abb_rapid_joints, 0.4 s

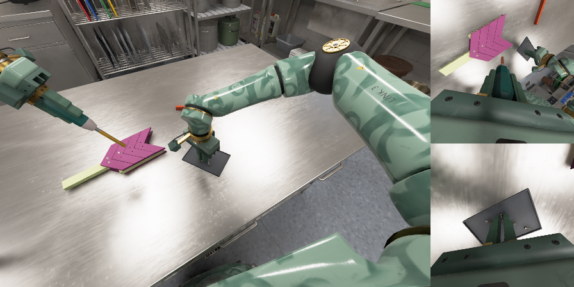R joints 103 21 -115 95 -113 77 -68, 496 -83 15, -1 0 -100, 86 51 0, 9. L joints 110 40 -95 67 -88 108 -27, 586 215 223, -19 -49 -85, -29 -80 53, 30. Torso joints 234. Base. Head -18 52. Camera 183 -24 501, 58 -19 -79, -32 -95 0
T_ROB_R: MoveAbsJ [103.4,21.1,-114.8,95.5,-113.1,77.3,-67.9], vmax, fine, tool0;
T_ROB_R: g_MoveTo 8.6;
T_ROB_L: MoveAbsJ [110.4,40.1,-94.5,66.7,-87.6,107.9,-27.4], vmax, fine, tool0;
T_ROB_L: g_MoveTo 29.9;
Set_torso [234.1];
Set_base [0.0,0.0,0.0];
Set_head [-18.4,51.9];

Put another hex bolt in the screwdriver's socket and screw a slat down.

T_ROB_R: MoveAbsJ [103.2,21.2,-114.9,95.6,-113.3,77.1,-67.8], vmax, fine, tool0;
T_ROB_R: g_MoveTo 0.0;
T_ROB_L: MoveAbsJ [110.4,40.1,-94.5,66.7,-87.6,108.0,-27.4], vmax, fine, tool0;
T_ROB_L: g_MoveTo 0.4;
Set_base [0.0,0.1,0.0];
Set_head [-18.3,51.9];
